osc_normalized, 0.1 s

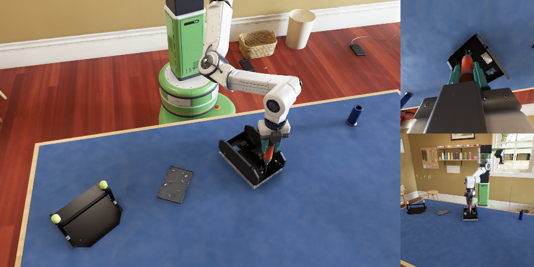R 935 -143 932, 4 1 -100, -35 -93 -3, 30. Base. Camera 1461 -676 1819, -59 29 -75, 45 90 0

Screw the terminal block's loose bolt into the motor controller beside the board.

[0.000, 0.000, 0.000, 0.000, 0.000, 0.000, 1.00, 0.000, 0.000, 0.000]
